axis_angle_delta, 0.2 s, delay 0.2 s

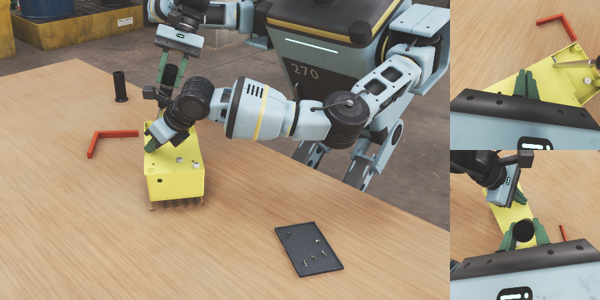R 552 -141 262, 51 12 -85, 64 -71 28, 32. L 641 -109 126, 17 -64 -75, -97 -25 0, 2. Base. Camera 1160 668 656, -61 -61 -51, -71 70 0

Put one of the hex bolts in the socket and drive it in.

right position: -0.5 0.5 -1.5; rotation: -0.19 0.81 0.55 1.9; gripper: 0.0
left position: 0.3 -0.1 -2.6; rotation: 0.91 0.33 0.23 1.8; gripper: 0.6
base: 0.0 0.0 0.0
